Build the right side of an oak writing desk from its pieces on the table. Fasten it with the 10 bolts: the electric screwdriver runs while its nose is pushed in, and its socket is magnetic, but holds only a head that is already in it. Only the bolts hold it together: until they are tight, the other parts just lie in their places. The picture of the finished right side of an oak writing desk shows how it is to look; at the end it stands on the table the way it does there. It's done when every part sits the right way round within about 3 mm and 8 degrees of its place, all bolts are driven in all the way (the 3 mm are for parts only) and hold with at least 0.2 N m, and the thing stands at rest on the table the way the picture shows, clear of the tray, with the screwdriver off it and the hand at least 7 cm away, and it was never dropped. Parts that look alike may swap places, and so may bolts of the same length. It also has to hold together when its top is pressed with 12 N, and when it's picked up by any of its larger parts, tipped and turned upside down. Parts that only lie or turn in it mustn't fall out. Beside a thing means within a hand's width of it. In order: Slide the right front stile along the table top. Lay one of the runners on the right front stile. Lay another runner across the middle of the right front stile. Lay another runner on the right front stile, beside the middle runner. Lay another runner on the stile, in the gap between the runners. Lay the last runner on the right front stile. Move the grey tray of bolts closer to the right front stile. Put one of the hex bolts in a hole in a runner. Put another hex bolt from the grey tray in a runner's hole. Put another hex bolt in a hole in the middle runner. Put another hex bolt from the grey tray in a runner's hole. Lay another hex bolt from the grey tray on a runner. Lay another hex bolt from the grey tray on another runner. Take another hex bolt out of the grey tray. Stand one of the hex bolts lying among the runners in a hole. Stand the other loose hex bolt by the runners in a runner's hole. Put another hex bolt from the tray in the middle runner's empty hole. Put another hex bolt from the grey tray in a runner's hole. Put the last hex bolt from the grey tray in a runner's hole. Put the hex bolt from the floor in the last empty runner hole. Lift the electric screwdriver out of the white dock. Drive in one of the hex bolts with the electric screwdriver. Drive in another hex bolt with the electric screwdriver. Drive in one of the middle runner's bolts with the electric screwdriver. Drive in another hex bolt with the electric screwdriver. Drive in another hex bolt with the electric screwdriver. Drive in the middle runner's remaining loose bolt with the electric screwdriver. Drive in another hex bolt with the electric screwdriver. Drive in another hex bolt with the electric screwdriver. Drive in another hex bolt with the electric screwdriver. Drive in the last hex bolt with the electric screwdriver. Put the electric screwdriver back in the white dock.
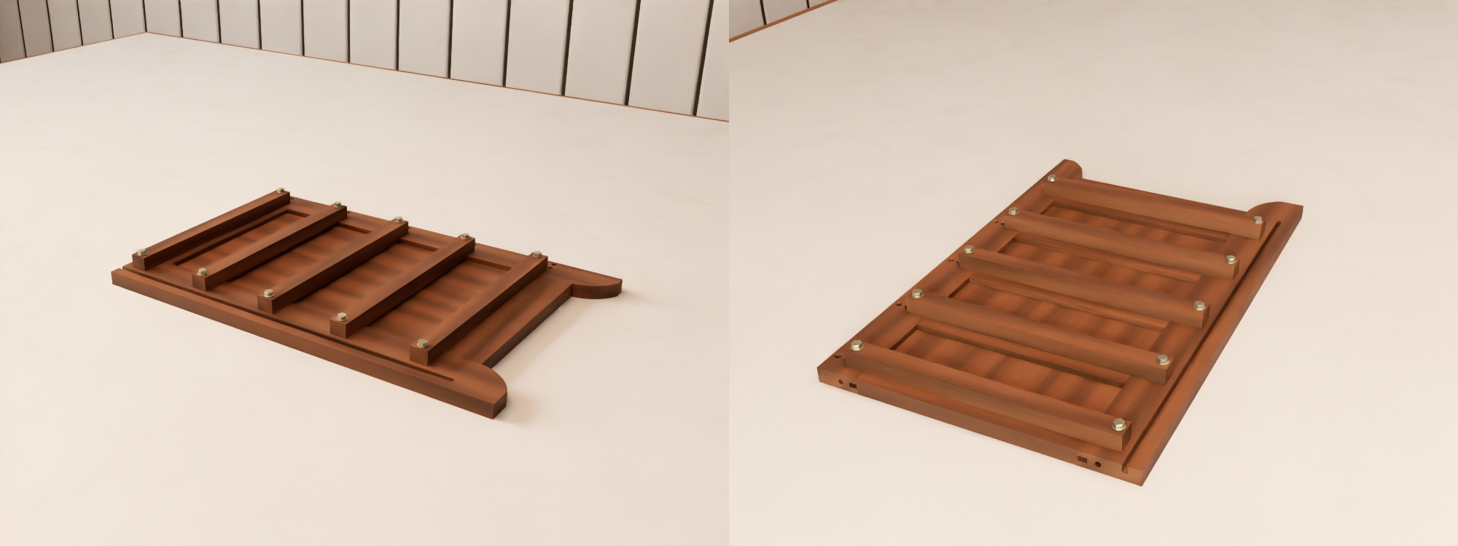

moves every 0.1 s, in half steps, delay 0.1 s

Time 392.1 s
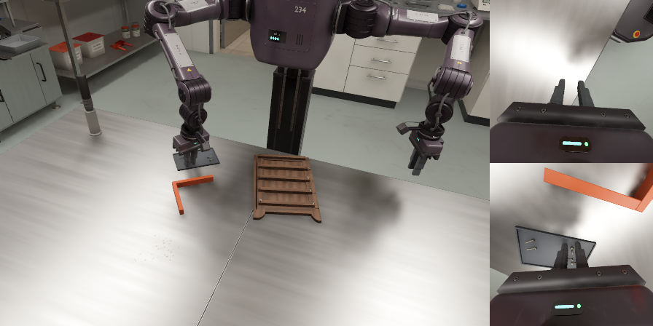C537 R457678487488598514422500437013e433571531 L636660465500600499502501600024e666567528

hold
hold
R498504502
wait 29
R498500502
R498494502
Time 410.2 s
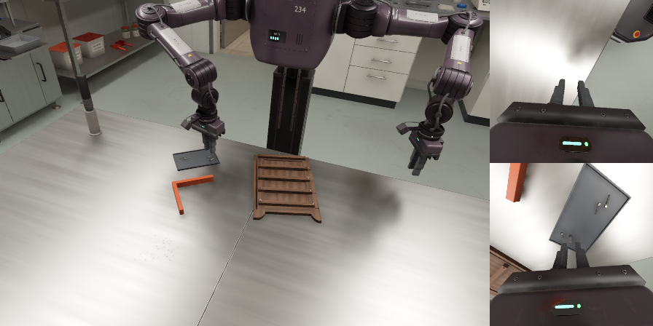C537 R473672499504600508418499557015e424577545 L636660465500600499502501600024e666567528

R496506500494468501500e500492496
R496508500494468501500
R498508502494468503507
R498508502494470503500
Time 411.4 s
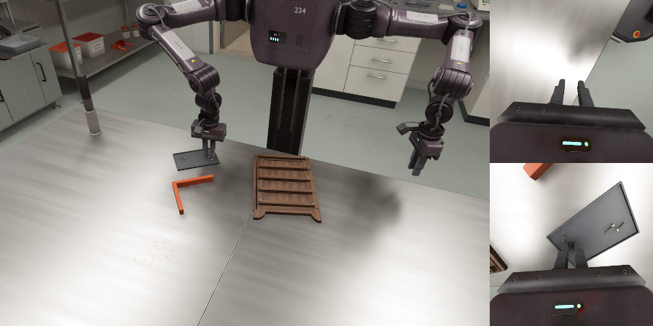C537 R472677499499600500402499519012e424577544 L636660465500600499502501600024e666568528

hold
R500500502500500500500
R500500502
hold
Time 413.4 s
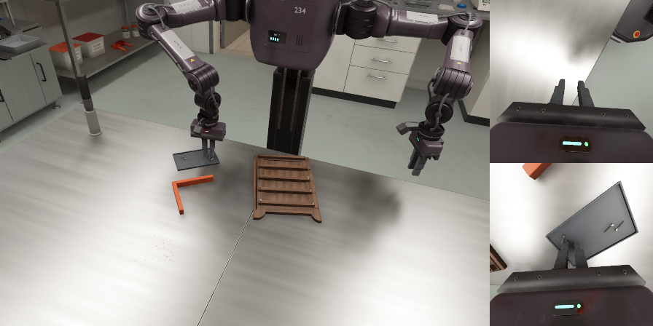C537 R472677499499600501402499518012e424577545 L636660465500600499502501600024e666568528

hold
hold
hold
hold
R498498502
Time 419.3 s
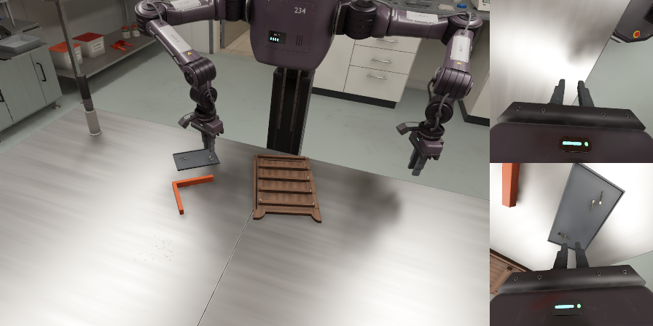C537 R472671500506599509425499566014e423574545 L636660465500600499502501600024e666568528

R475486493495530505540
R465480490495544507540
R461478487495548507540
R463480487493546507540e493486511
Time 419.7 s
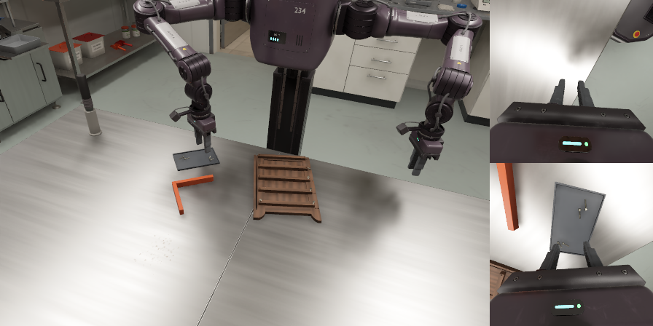C537 R466667498503600504445498583054e421574548 L636660465500600499502501600024e666568528

R471486490495536507540e498480504 Le499500496
R481490494498522504535e500480498
R490496497498510502500
R496500501
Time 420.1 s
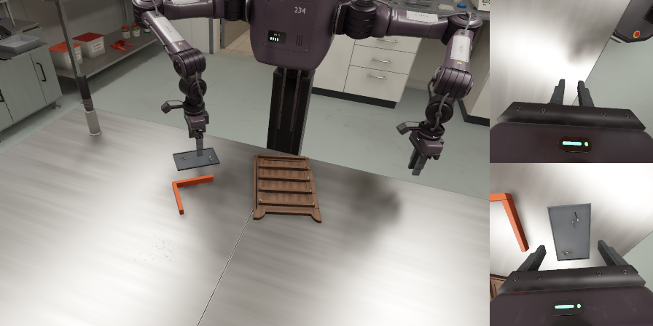C537 R461665495500600501466499594110e420570550 L636660465500600499502501600024e666568528

hold
R498498502500500500500
hold
R500500502
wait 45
R500500504500498500460
R503500504502490500460
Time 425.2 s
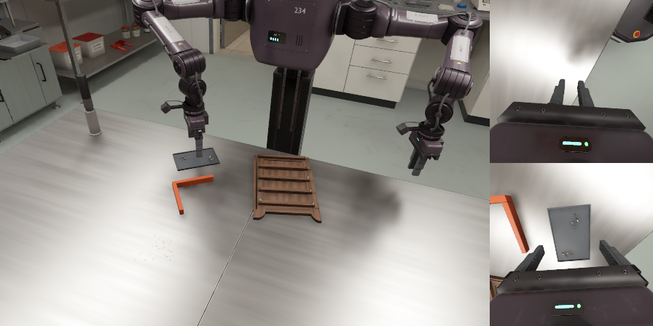C537 R461665495499600501466499594110e420570550 L636660465500600499502501600024e666568528

R507502507502478498460
R511504507504464497500
R519508510508448497460
R527512511511434495460e520492466
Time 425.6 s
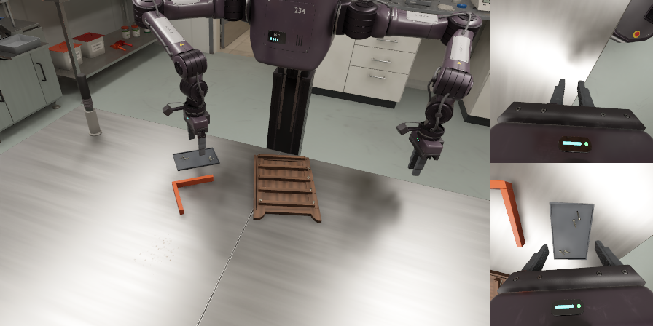C537 R462665496500600503451497587084e421570549 L636660465500600499502501600024e666568528

R529512512509424493460e525476459 Le499500496
R529510512509422493460
R527512511509426491460e527486461
R521516513509436491466
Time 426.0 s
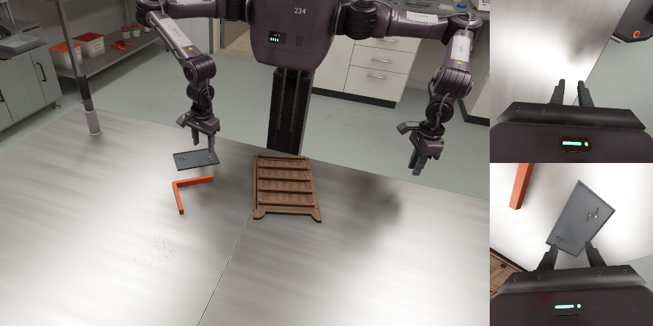C537 R469668498500599511412495548047e426566541 L636660465500600499502501600024e666568528

R517508508507450493500
R511504507505468495500
R505500505502482496500
hold
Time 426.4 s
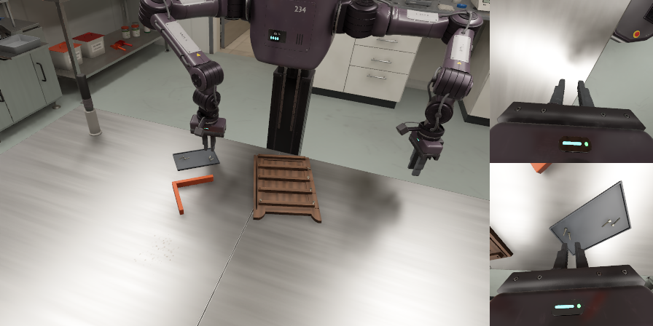C537 R473670500500598518401498511013e430566536 L636660465500600499502501600024e666567528

R500500502
hold
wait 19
R500498502500500500503
R500502502496500500500
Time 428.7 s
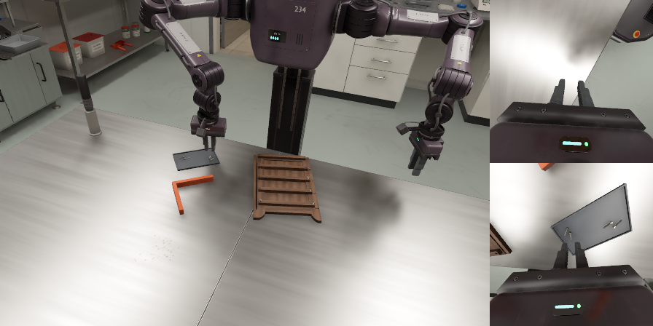C537 R473670500501598518400499508013e430566535 L636660465500600499502501600024e666567528

R498508498490500501500
R496516498484500502495
R499522496478500501500
R498522498480500502500
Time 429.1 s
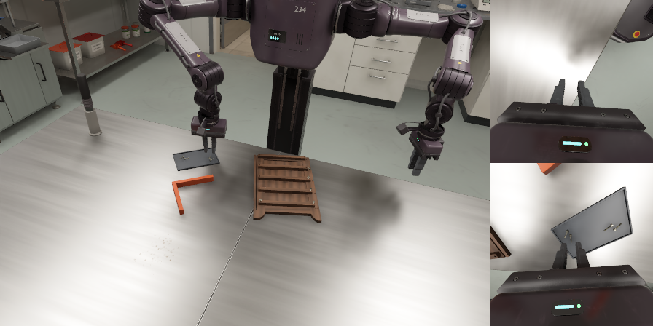C537 R473672499500599511400499508016e428566537 L636660465500600499502501600024e666567528

R498518498486500500505
R500514498
R500508500
R500504502
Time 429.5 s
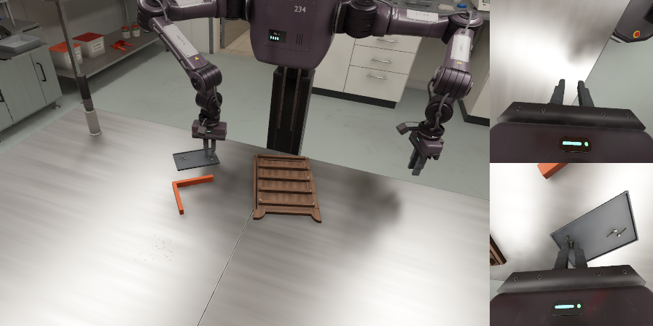C537 R473677498499600501400499508011e426569540 L636660465500600499502501600024e666567528

hold
hold
R498500502500500500496
hold
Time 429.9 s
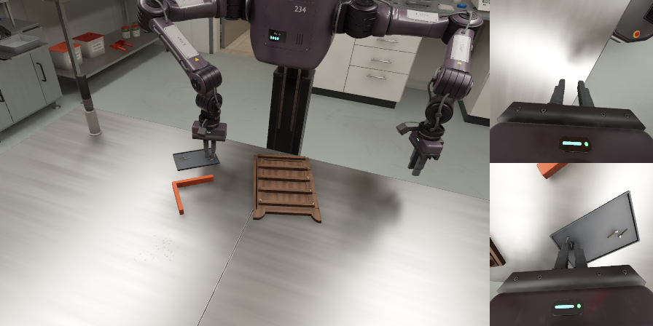C537 R473677498499600501400499508011e426569540 L636660465500600499502501600024e666567528

hold
hold
R500500504
R497500506
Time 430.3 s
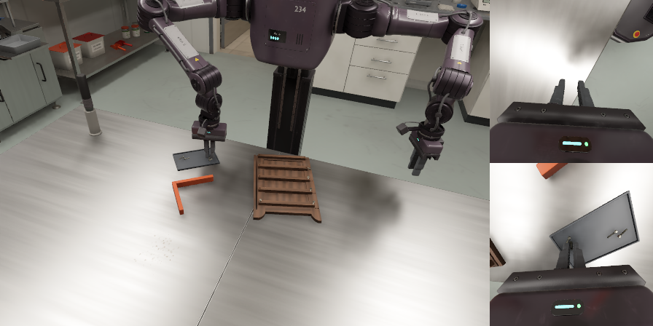C537 R473677498499600501400499508007e426569540 L636660465500600499502501600024e666567528

R493500507
R489500511
R486500512
R489500511
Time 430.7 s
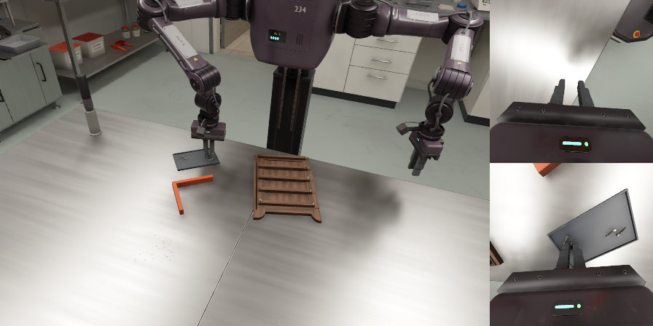C537 R472677499499600501400499508007e425569541 L636660465500600499502501600024e666567528

R493500507500500500505
hold
hold
hold
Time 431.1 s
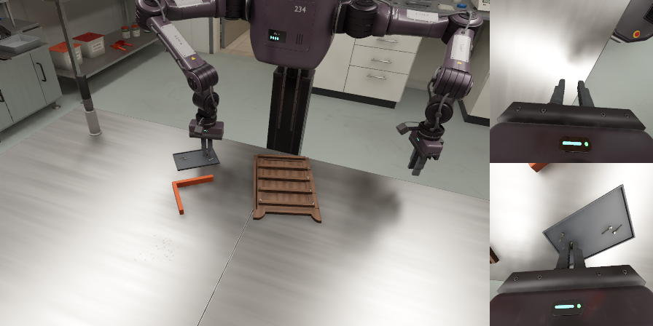C537 R470677500499600501400499508007e424569543 L636660465500600499502501600024e666567528

R500498504
hold
hold
R498494502
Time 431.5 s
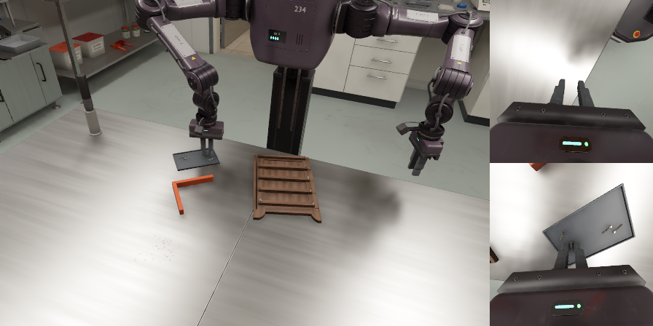C537 R470677500499600501400499508012e424569543 L636660465500600499502501600024e666567528

R498488502
R500478504506500499500
R499472508512500499500
R499474506514500500500
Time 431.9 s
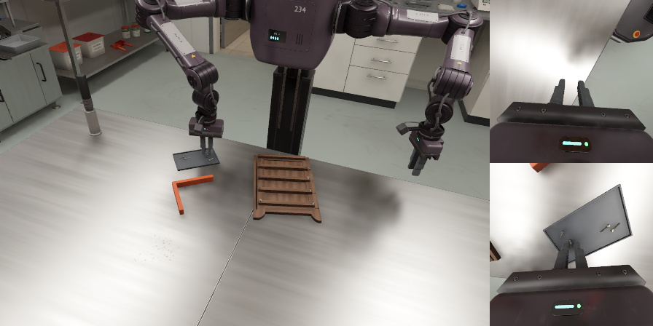C537 R470675501500600503400499508012e424568543 L636660465500600499502501600024e666567528

R499482506512500499500
R500490504506500499500
hold
hold
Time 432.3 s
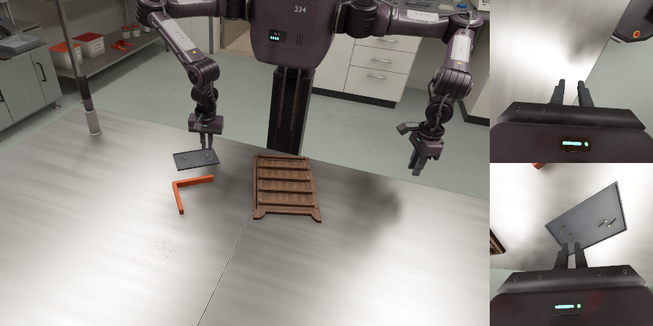C537 R470671501500599511400499508012e426566541 L636660465500600499502501600024e666567528

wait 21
R498500504500500500503
hold
hold
R500498502
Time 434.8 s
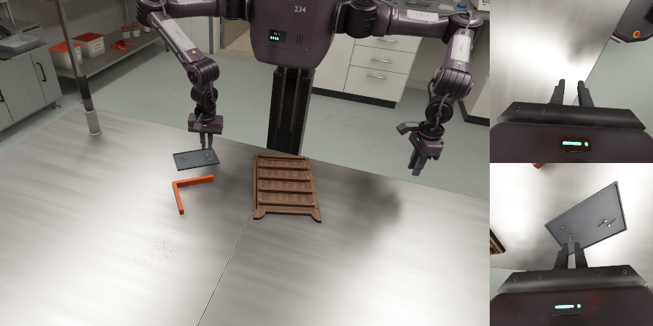C537 R470671501500599511400499508012e426566541 L636660465500600499502501600024e666567528

R500498502500500500503
R500498502500500500495
hold
hold
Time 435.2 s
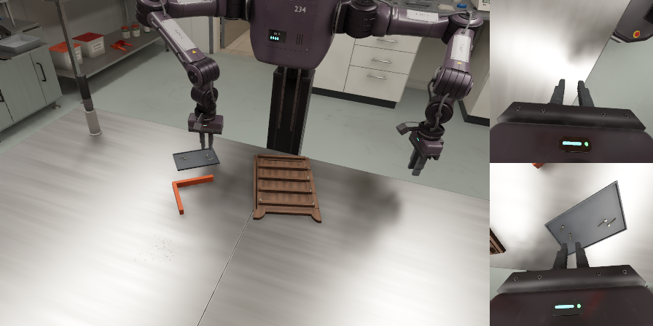C537 R470671502500599511400499508015e426566541 L636660465500600499502501600024e666567528

R500500502500500500505
hold
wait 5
R498500500
R499506496502500500500
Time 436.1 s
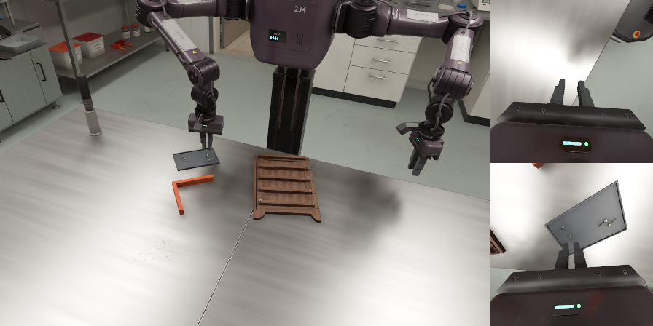C537 R470671501500599511400499508010e426566541 L636660465500600499502501600024e666567528

R499512494504500499500e515502480
R499520490506500499500 Le498508498
R500526486508500499500e524514469
R499524492508500501500
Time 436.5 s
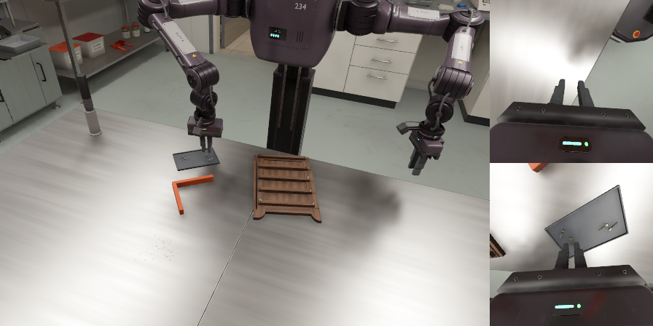C537 R470673499500599514400499508010e428567538 L636660465500600499502501600024e666567528

R499514494
R500512502
R498506502
hold
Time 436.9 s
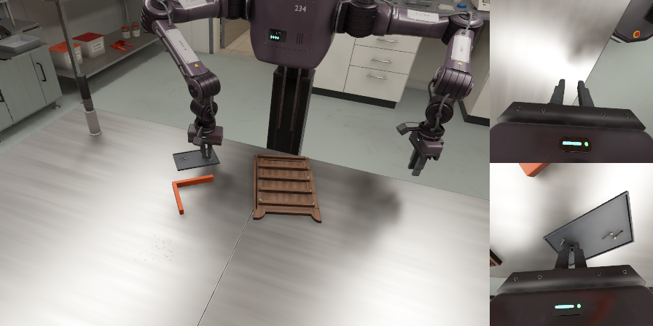C537 R470678498500598518400499508010e431569534 L636660465500600499502501600024e666567528

hold
R500502502500500500490
hold
hold
hold
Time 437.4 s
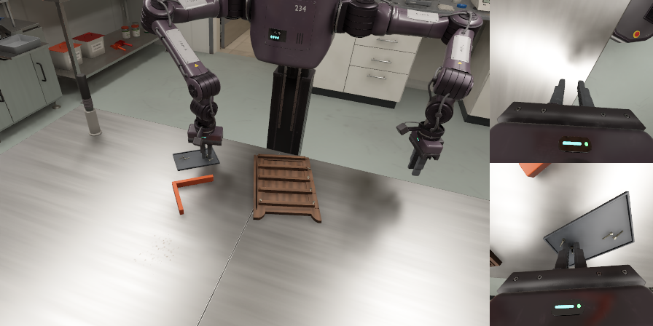C537 R470678498500598518400499508010e431569534 L636660465500600499502501600024e666568528

R498502504
hold
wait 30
R500496504
R501486504500498498500
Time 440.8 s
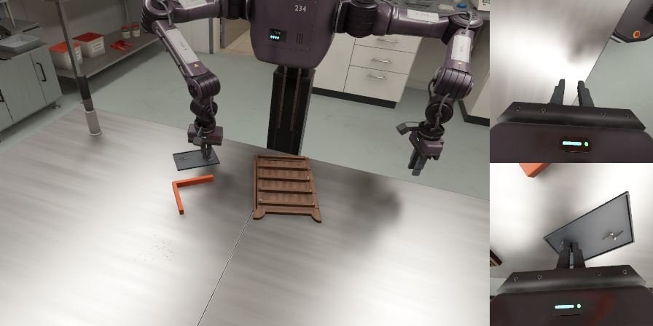C537 R470678498500598518400499508006e431569534 L636660465500600499502501600024e666568528

R512476503497494494500
R526472505492488487500
R543472507485480478500
R563476510480470469500
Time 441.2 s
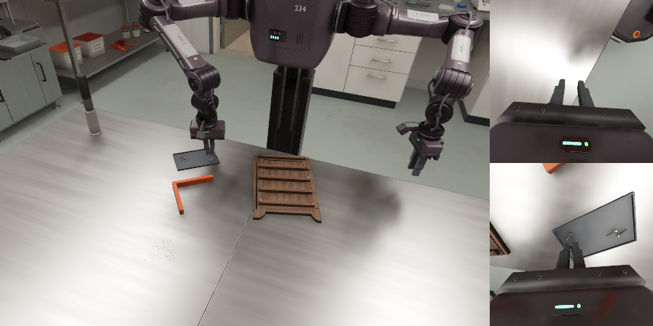C537 R475673498506599513400506501006e429567537 L636660465500600499502501600024e666568528

R583480510471462460500
R597482514463456455500
R603486515457454456500
R603488515453456458500e478528544
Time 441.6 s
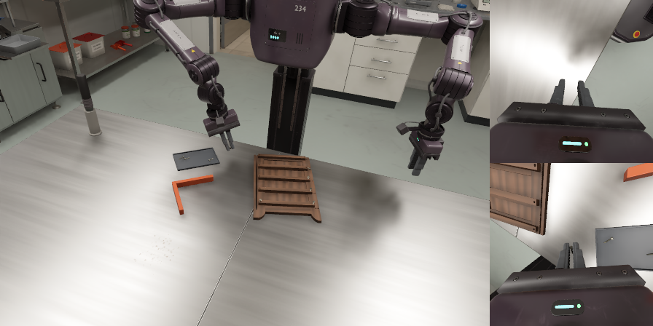C537 R494669501533594497411531467006e422569547 L636660465500600499502501600024e666568528

R603488515449458459500
R605484515444460461500
R603482515440462464500
R601482517438466466500
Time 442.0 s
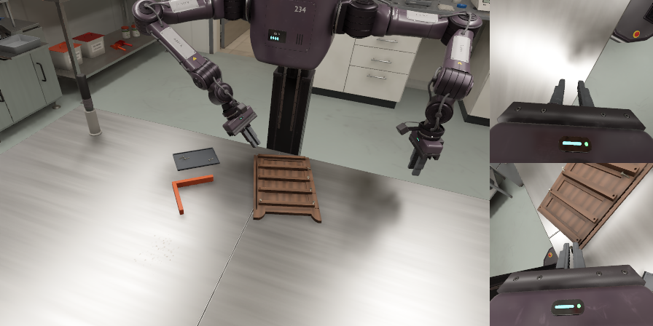C537 R517666503563575479438532429006e418576555 L636660465500600499502501600024e666568528

R595484516439472468500e514554498
R583488514447478473500
R563496514458484481500
R541502511469490486500
